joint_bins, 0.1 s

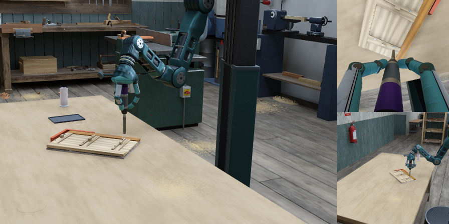R joints -31 16 115 18 -93 161, 418 251 163, 1 4 -100, -53 -85 -4, 23, tips 0 -20 151, 16 9 151, -17 10 150. Torso joints 687. Base. Camera 550 1946 593, -17 -95 -26, -99 17 3

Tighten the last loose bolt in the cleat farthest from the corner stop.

129 127 125 128 131 127 14 128 128 128 128 128 128 128 128 128 128 128 128 128
